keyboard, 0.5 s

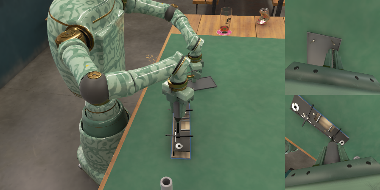R 75 692 760, 0 100 0, 70 0 -72, 33. L 202 841 1169, 0 100 0, -13 0 99, 7. Base. Camera 856, -5 62 78, 100 9 0

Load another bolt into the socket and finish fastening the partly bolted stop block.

R> x32 L> d1 r2 w1 z2
